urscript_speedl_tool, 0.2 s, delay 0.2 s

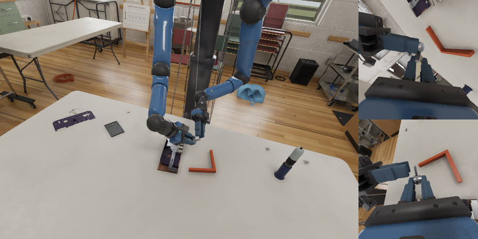R 112 609 583, 76 62 20, -5 37 -93, 20. L 150 585 603, -5 36 -93, 76 62 20, 17. Base. Camera 724, 5 64 77, 100 -8 0

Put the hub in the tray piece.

speedl(in_tool([0.000, 0.000, 0.000, 0.00, 0.00, 0.00]), a=5) # right
rq_move(218) # right
speedl(in_tool([0.004, -0.004, 0.017, 0.00, 0.00, 0.00]), a=5) # left
rq_move(209) # left
set_base([0.000, 0.000, 0.00])
